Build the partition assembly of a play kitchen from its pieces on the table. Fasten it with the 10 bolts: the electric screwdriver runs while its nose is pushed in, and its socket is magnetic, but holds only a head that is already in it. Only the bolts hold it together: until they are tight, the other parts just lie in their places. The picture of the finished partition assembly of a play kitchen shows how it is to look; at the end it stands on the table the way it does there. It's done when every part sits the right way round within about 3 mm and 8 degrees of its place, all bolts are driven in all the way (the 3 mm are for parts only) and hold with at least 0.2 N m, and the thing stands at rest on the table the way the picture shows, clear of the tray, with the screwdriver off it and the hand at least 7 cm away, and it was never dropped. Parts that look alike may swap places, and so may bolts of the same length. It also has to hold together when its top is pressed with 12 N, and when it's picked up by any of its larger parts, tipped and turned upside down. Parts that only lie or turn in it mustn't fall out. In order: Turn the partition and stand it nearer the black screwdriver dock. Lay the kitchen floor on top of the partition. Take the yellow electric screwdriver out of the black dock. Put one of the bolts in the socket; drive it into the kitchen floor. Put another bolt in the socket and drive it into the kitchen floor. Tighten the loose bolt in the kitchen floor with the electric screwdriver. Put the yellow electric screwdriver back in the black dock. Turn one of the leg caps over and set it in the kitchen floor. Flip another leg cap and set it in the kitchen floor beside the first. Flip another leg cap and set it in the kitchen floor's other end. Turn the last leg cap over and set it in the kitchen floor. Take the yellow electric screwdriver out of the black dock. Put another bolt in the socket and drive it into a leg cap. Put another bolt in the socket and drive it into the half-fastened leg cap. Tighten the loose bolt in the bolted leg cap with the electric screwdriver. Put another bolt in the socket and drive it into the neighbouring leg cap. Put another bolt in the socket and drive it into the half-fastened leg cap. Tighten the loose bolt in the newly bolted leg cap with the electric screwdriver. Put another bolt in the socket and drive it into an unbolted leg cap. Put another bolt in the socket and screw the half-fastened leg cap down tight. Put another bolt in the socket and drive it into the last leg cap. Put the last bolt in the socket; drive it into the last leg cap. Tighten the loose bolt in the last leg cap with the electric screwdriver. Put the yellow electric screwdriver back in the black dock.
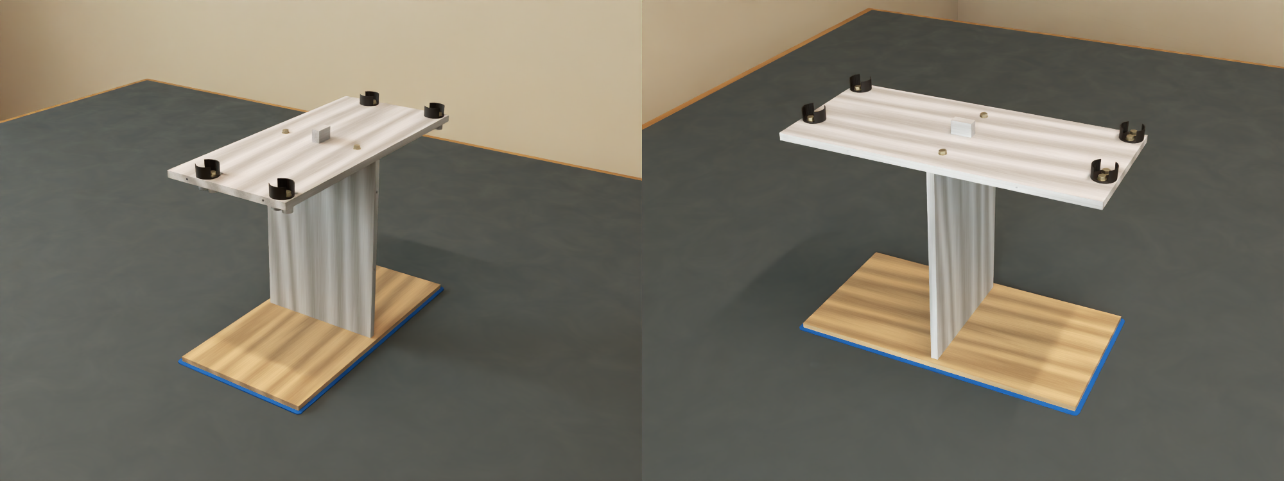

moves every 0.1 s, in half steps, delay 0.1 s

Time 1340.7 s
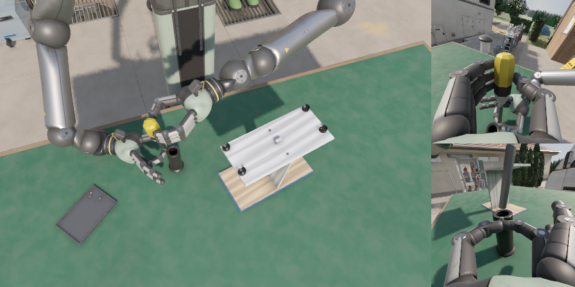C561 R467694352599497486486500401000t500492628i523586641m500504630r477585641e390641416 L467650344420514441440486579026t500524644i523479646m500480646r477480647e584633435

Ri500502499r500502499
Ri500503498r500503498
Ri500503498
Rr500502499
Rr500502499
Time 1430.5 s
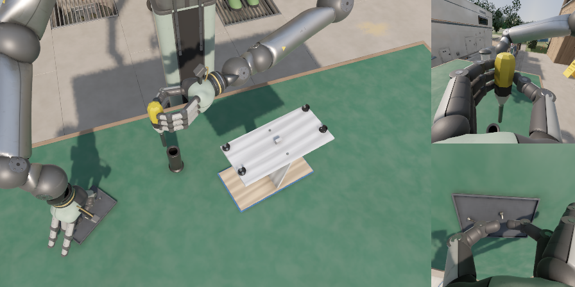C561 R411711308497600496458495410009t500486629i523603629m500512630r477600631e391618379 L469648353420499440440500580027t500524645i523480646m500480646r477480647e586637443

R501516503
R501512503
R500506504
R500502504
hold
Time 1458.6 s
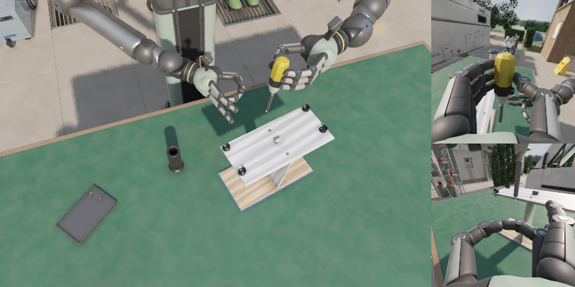C561 R524668385590507457457495410000t500491628i523578645m500504630r477585642e392643453 L541626369417502444444496583027t500524645i523479646m500480646r477480647e626596477

R593490512505520502500 L576482511496500500500
R592494514505522502500 L574484511494500499500
R588496514505522502500 L568490510
R575500513505518502500 L558494508496498500500
R558504508505514502500 L541502505496498500500
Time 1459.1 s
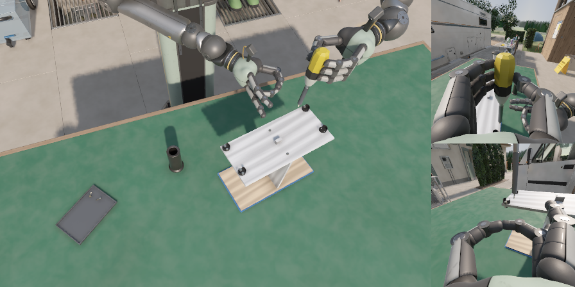C561 R549666388580511440440499420000t500491628i523578645m500504630r477585642e422649464 L561622371417500444444499583027t500524645i523479646m500480646r477480647e628588485

R536508503504510502500 L523508503
R520510500 L510510502
R507510499502502501500 L501508503
R501506498 L497506501
hold
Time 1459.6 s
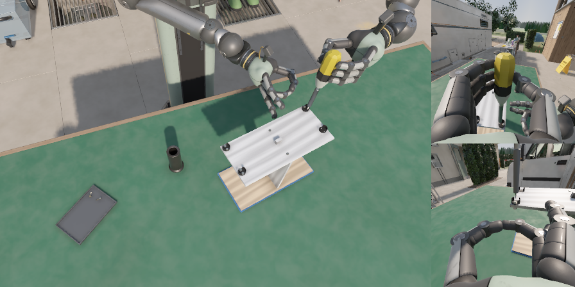C561 R557669388575513436435500424000t500491628i523578645m500504630r477585642e435648468 L567625372417499444444500583027t500524645i523479646m500480646r477480647e628587486

hold
hold
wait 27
L494498499
L492498499
L493500501
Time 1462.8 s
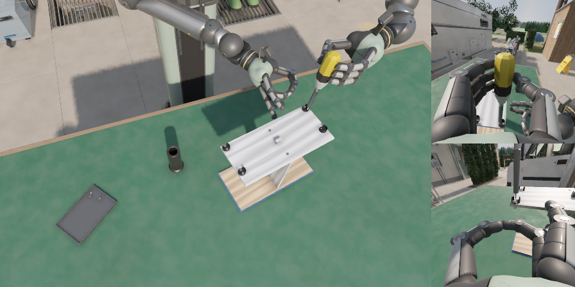C561 R557669388575514436435500424000t500491628i523578645m500504630r477586642e435648468 L567625372418499443443500582027t500524645i523479646m500480646r477480647e628588486

L495502502
L497502501
L497502501
L497502503
L497502503
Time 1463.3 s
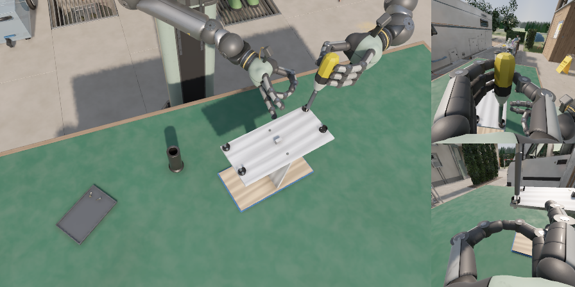C561 R557669388575514436435500424000t500491628i523578645m500504630r477586642e435648468 L566626372418499443443500582027t500524645i523479646m500480646r477480647e628588485

hold
L497502501
hold
hold
hold
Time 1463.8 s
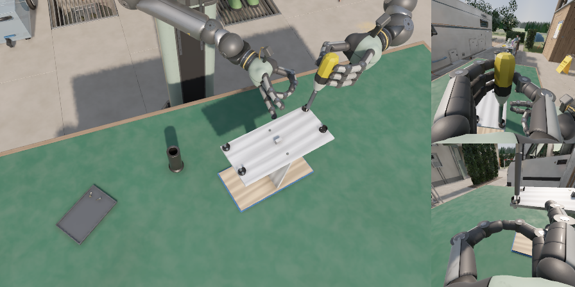C561 R557669388575514436435500424000t500491628i523578645m500504630r477586642e435648468 L566627372418499443443501582027t500524645i523479646m500480646r477480647e628589485

hold
hold
hold
hold
hold
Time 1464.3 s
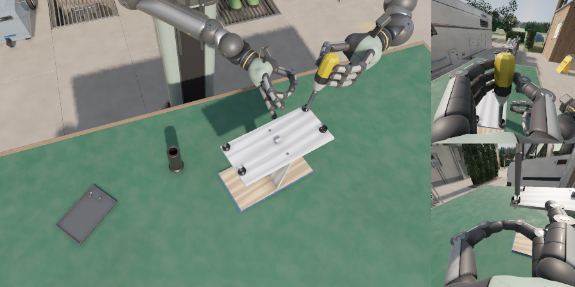C561 R557669388575514436435500424000t500491628i523578645m500504630r477586642e435649468 L566627372418499443443500582027t500524645i523479646m500480646r477480647e628589485

hold
hold
hold
hold
hold
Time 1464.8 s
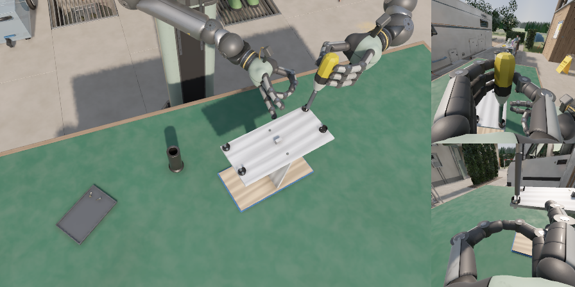C561 R557669388575514436435500424000t500491628i523578645m500504630r477586642e435649468 L566627372418499443443500582027t500524645i523479646m500480646r477480647e628589485

hold
hold
hold
hold
hold
hold
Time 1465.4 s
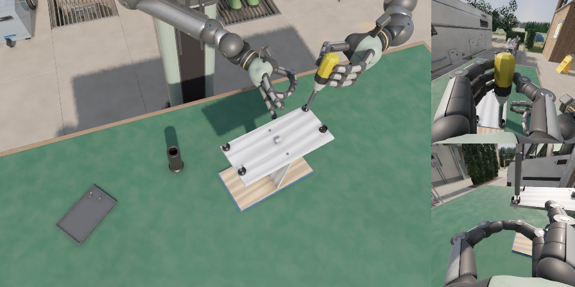C561 R557669388575514436435500424000t500491628i523578645m500504630r477586642e435649468 L566627372418499443443500582027t500524645i523479646m500480646r477480647e628589485

hold
L498498504
L498492504
Lt500476490
Lr500515495
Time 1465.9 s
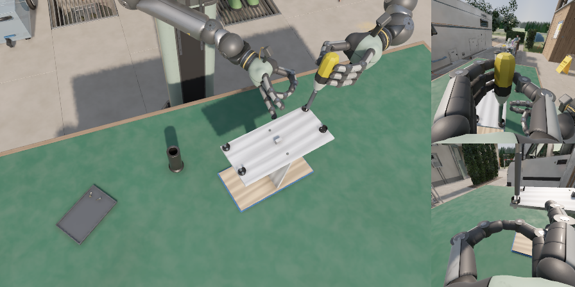C561 R557669388575514436435500424000t500491628i523578645m500504630r477586642e435649468 L566626372418499443443500582027t500524645i523479646m500480646r477480647e628588485

L497496501
L497498501
L497502501
L497504503
hold
hold
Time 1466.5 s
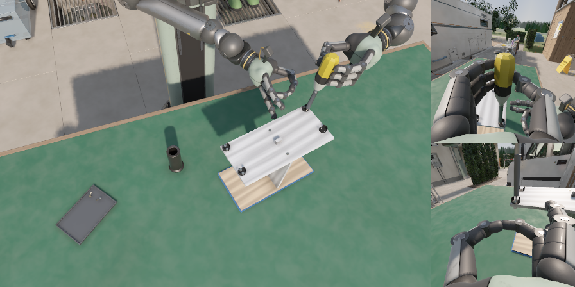C561 R557669388575514436435500424000t500491628i523578645m500504630r477586642e435648468 L566627372418499443443500582027t500524644i523479646m500480646r477480647e628589485

hold
hold
hold
hold
hold
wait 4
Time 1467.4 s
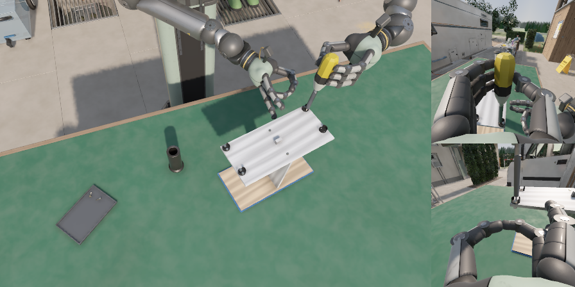C561 R557669388575514436435500424000t500491628i523578645m500504630r477586642e435648468 L566627372418499443443500582027t500524644i523479646m500480646r477480647e628589485

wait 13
L496500500
L496502500
L497502503
L497502503
hold
L497500501
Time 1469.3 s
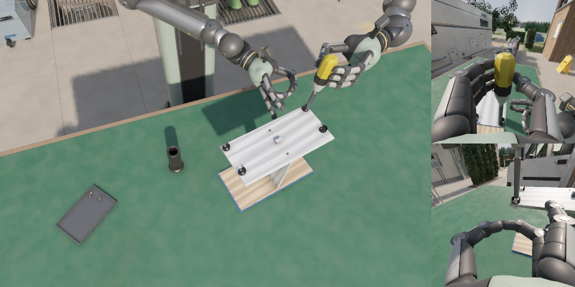C561 R557669388575514436435500424000t500491628i523578645m500504630r477586642e435648468 L566628372418499443443500582027t500524644i523479646m500480646r477480647e628589485

L497500501
hold
hold
hold
hold
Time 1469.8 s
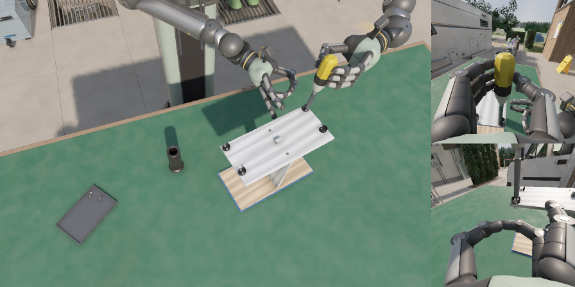C561 R557669388575514436435500424000t500491628i523578645m500504630r477586642e435648468 L566628372418499443443500582027t500524644i523479646m500480646r477480647e628589485

hold
hold
hold
hold
hold
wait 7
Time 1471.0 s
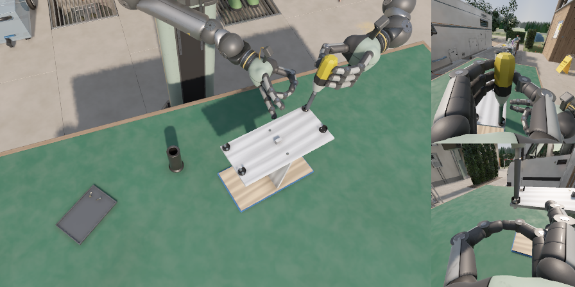C561 R557669388575514436435500424000t500491628i523578645m500504630r477586642e435649468 L566628372418499443443500582027t500524644i523479646m500480646r477480647e628589485

hold
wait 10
L497496501
L499492502
hold
L497494503498500499500
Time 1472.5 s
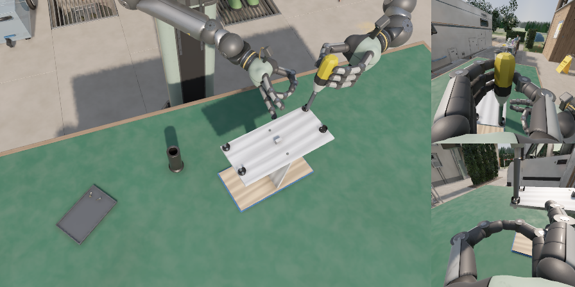C561 R558669388575514436435500424000t500491628i523578645m500504630r477586642e435649468 L567628372418499443443500582027t500524644i523479646m500480646r477480647e628589485

L495496502
L495500502
L496502500
L497502501
L497500501
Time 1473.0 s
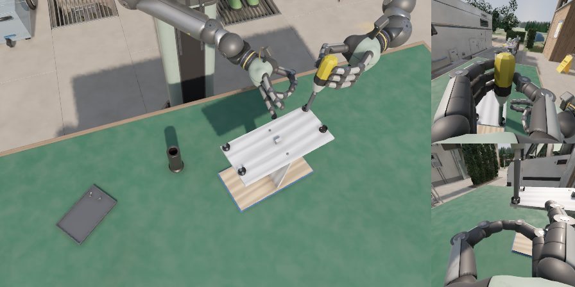C561 R557669388575514436435500424000t500491628i523578645m500504630r477586642e435648468 L566628372418499443443501582027t500524644i523479646m500480646r477480647e628589485

hold
hold
hold
hold
hold
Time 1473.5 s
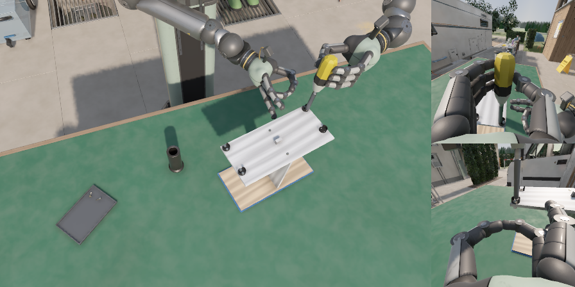C561 R557669388575514436435500424000t500491628i523578645m500504630r477586642e435648468 L566628372418499443443501582027t500524644i523479646m500480646r477480647e628589485

hold
hold
hold
hold
hold
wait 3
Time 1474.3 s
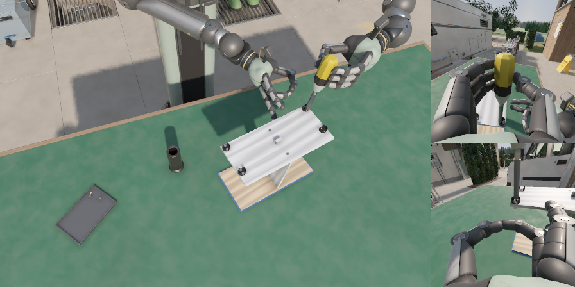C561 R557669388575514436435500424000t500491628i523578645m500504630r477586642e435649468 L566628372418499443443501582027t500524644i523479646m500480646r477480647e628589485

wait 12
L497502501
L497508503
L497512503
hold
L499506502
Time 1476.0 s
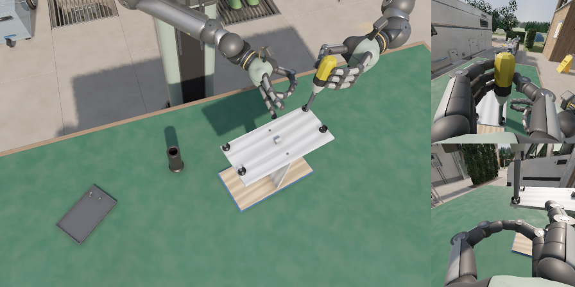C561 R557669388575514436435500424000t500491628i523578645m500504630r477586642e435648468 L566629372418499443443501582027t500524644i523479646m500480646r477480647e628590485

hold
hold
hold
hold
hold
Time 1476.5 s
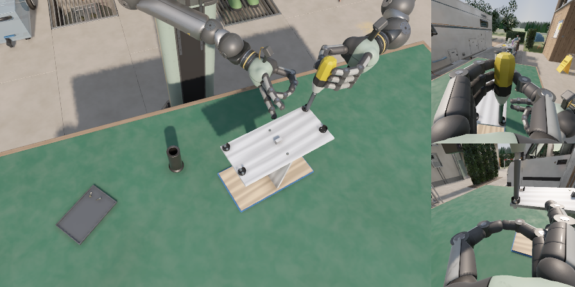C561 R557669388575514436435500424000t500491628i523578645m500504630r477586642e436649468 L566630372418499443443501582027t500524644i523479646m500480646r477480647e628590485

hold
hold
hold
hold
hold
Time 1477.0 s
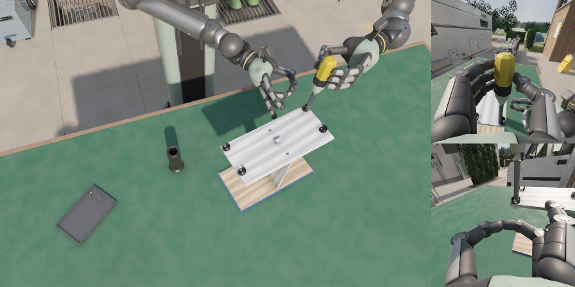C561 R557669388575514436435500424000t500491628i523578645m500504630r477586642e436649468 L566630372418499443443501582027t500524644i523479646m500480646r477480647e628590485

hold
hold
hold
hold
hold
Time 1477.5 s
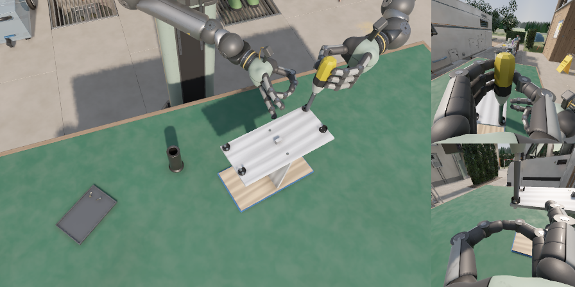C561 R557669388575514436435500424000t500491628i523578645m500504630r477586642e436649468 L566630372418499443443501582027t500524644i523479646m500480646r477480647e628590485

hold
hold
hold
hold
hold
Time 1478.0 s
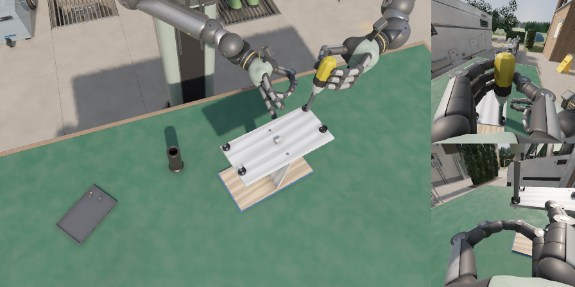C561 R557669388575514436435500424000t500491628i523578645m500504630r477586642e436649468 L566630372418499443443501582027t500524644i523479646m500480646r477480647e628590485

hold
hold
hold
hold
hold
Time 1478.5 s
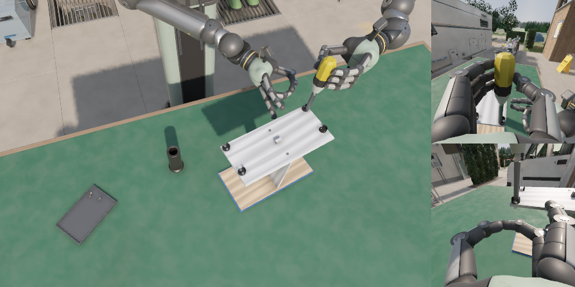C561 R557669388575514436435500424000t500491628i523578645m500504630r477586642e436649468 L566630372418499443443501582027t500524644i523479646m500480646r477480647e628590485

hold
hold
L497506501
L497508501
L499508502i500514495
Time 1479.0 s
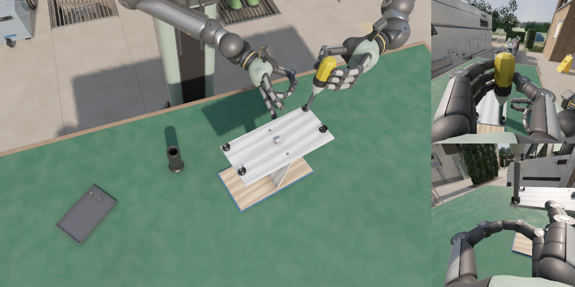C561 R557669388575514436435500424000t500491628i523578645m500504630r477586642e435648468 L566630372418499443443501582027t500524644i523479646m500480646r477480647e627590484

hold
L497506503
hold
L497506501
hold
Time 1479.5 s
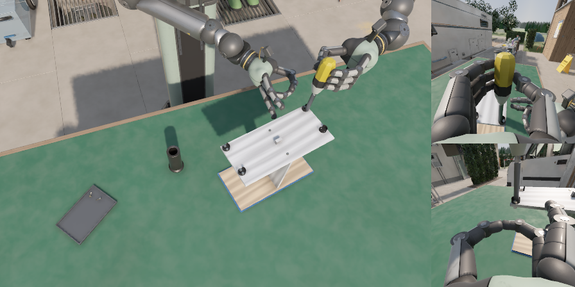C561 R557669388575514436435500424000t500491628i523578645m500504630r477586642e436649468 L566631372418499443443501582027t500524644i523479646m500480646r477480647e627591484

hold
hold
L499506502
Li500513496r500514495
Lt500474489i500511497m500511497r500512496
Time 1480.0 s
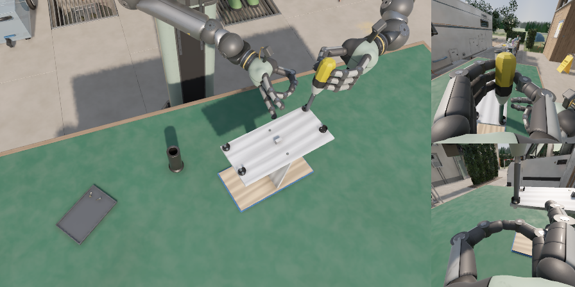C561 R557669388575514436435500424000t500491628i523578645m500504630r477586642e436649468 L566631372418499443443501582027t500525645i523480646m500481646r477481646e627591484

Li500512496m500512496r500513495
hold
hold
hold
hold
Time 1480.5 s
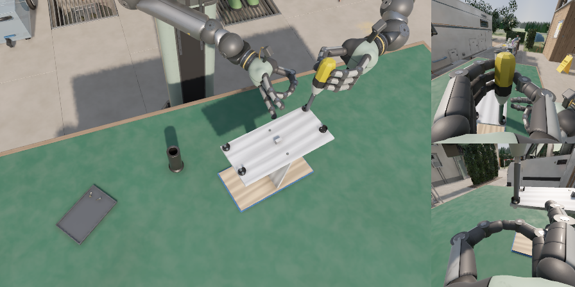C561 R557669388575514436435500424000t500491628i523578645m500504630r477586642e436649468 L566631372418499443443501582027t500524645i523480646m500480646r477480647e627591484

hold
hold
hold
hold
hold
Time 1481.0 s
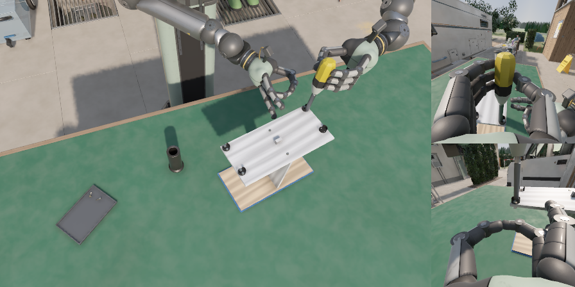C561 R557669388575514436435500424000t500491628i523578645m500504630r477586642e436649468 L566631372418499443443501582027t500524645i523480646m500480646r477480647e627591484

hold
hold
L501502498504500502500
L503496493509500504500
L511496481518500508500
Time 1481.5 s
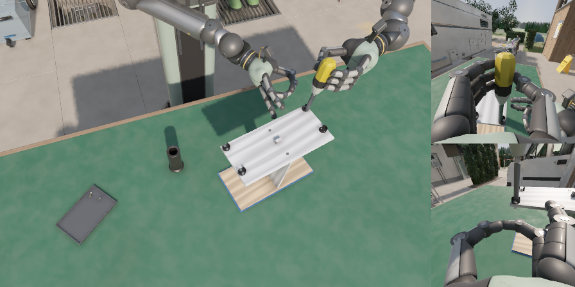C561 R557669388575514436435500424000t500491628i523578645m500504630r477586642e436649468 L567630372418499443443499582027t500524645i523480646m500480646r477480647e627591484

L515500470527500514500
R497500501 L519504462531500518500
L519508460531500518500
L519510462532500516500e497512466
L517512466530500515500r500514496
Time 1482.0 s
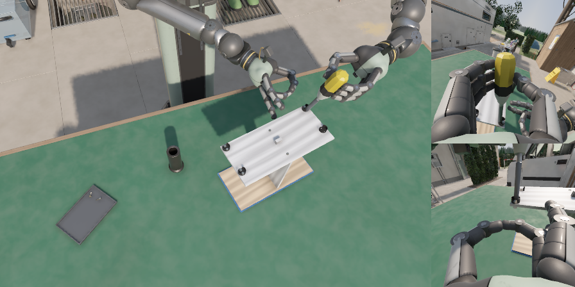C561 R557669388575514436435500424000t500491628i523578645m500504630r477586642e435648468 L572631362417501444446470579027t500524645i523480646m500480646r477480646e627595477

L512508477521500511500
L504500491
L494488508495500496500m500513495
L482480527481500489500
L476476540471498485500r500515495
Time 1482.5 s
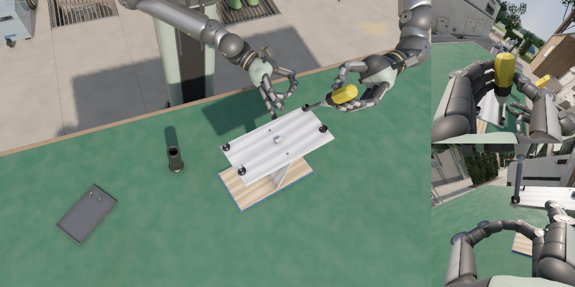C561 R558670388575514436435500424000t500491628i523578645m500504630r477586642e435648468 L574633359417503444448459575027t500524644i523479646m500480646r477479647e626595475

L473480547469498482500m500514495
L470484548470500483500
L472490544472502484500
L474494539475502487500
L481494529481500489500
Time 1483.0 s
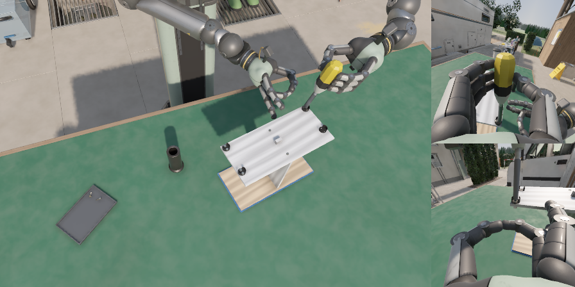C561 R557669388575514436435500424000t500491628i523578645m500504630r477586642e435648468 L567628371418500443444492582027t500524644i523479646m500479646r477479647e628589485

L488496519487500494500
L494496508495500498500
L496498505
L497500501
L496502500
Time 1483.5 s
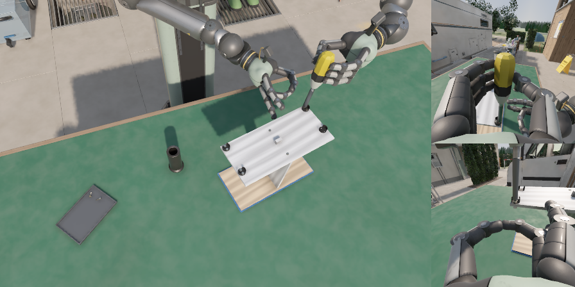C561 R557669388575514436435500424000t500491628i523578645m500504630r477586642e435648468 L565628375418499443443500582027t500524644i523479646m500479646r477479647e628588487

L495504502
L497502503
hold
L497498501i500513496
hold
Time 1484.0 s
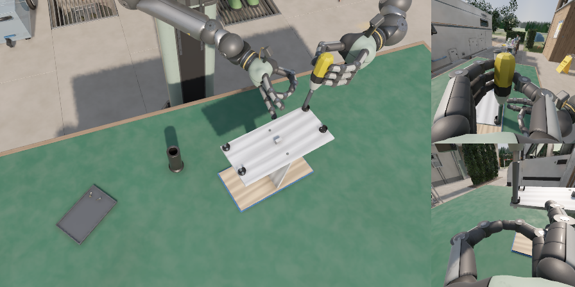C561 R557669388575514436435500424000t500491628i523578645m500504630r477586642e435648468 L565629375418499443443500582027t500524644i523479646m500479646r477479647e628589487

hold
hold
hold
hold
hold
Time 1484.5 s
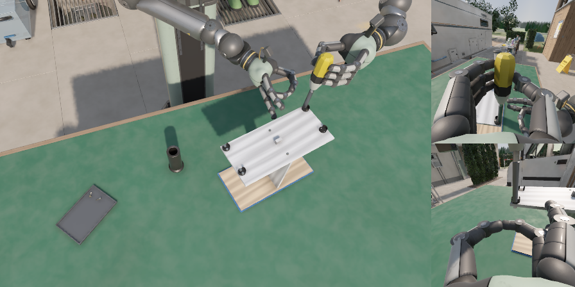C561 R557669388575514436435500424000t500491628i523578645m500504630r477586642e435648468 L565629375418499443443500582027t500524644i523479646m500479646r477479647e628589487

hold
hold
hold
hold
hold
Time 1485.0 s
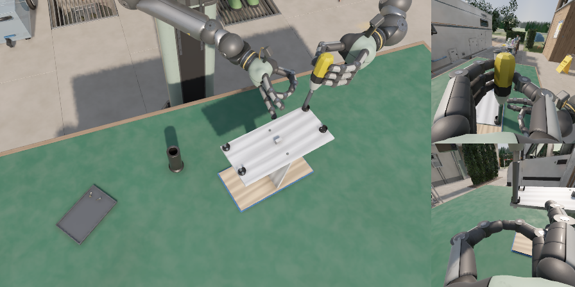C561 R557669388575514436435500424000t500491628i523578645m500504630r477586642e435648468 L565629375418499443443500582027t500524644i523479646m500479646r477479647e628589487

hold
hold
hold
hold
hold
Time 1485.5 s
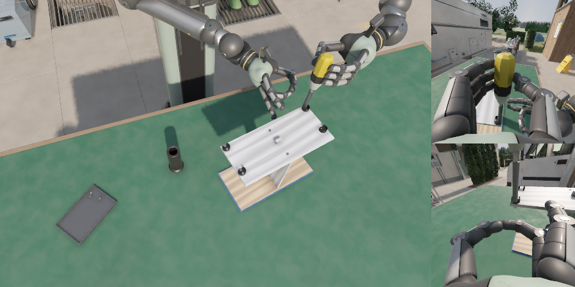C561 R557669388575514436435500424000t500491628i523578645m500504630r477586642e435648468 L565629375418499443443500582027t500524644i523479646m500479646r477479647e628589487

hold
hold
Lr500516494
hold
hold
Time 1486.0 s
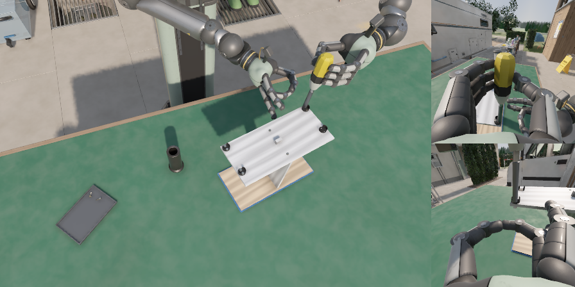C561 R557669388575514436435500424000t500491628i523578645m500504630r477586642e435648468 L565629375418499443443500582027t500524644i523479646m500479646r477479647e628589487

hold
hold
hold
hold
L497500501
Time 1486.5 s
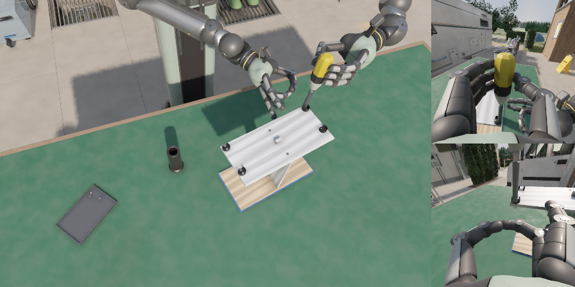C561 R557669388575514436435500424000t500491628i523578645m500504630r477586642e435648468 L565629375418499443443500582027t500524644i523479646m500479646r477480647e628589487

L497502503
L497504503
L497508503
L497510501
L497510501t500476491
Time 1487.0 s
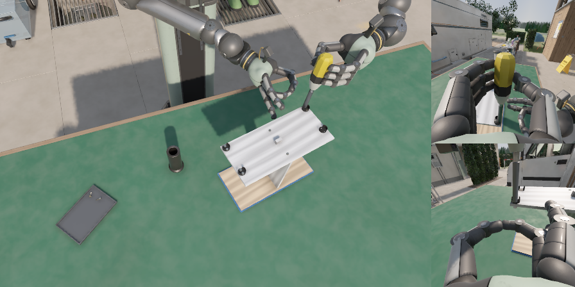C561 R557669388575514436435500424000t500491628i523578645m500504630r477586642e435648468 L565630375418499443443501582027t500524644i523479646m500479646r477480647e628589486

hold
hold
L498508504r500515495
hold
L497506501
